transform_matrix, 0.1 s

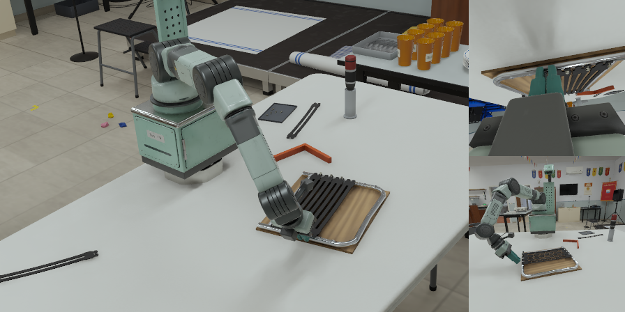R 531 -124 40, -13 57 -81, -97 -22 0, 6. Camera 1361 -1194 1006, -62 63 -47, 74 67 -8
matrix: 0.180 -0.975 -0.131 0.531 -0.788 -0.223 0.574 -0.124 -0.589 0.000 -0.808 0.040; gripper: 0.006

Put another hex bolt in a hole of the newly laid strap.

matrix: 0.180 -0.975 -0.131 0.531 -0.788 -0.223 0.574 -0.120 -0.589 0.000 -0.808 0.038
